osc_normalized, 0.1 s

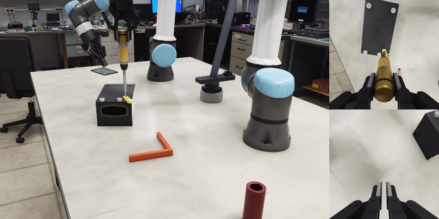R 400 -321 146, -35 40 -85, 71 71 5, 7. L 430 90 324, 0 0 -100, -97 24 0, 30. Camera 755 1112 471, -40 -84 -36, -91 42 1

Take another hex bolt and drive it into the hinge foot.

[-0.048, -0.144, -0.016, -0.055, -0.060, 0.004, 0.80, 0.000, 0.000, 0.000, 0.000, 0.000, 0.000, 0.99]
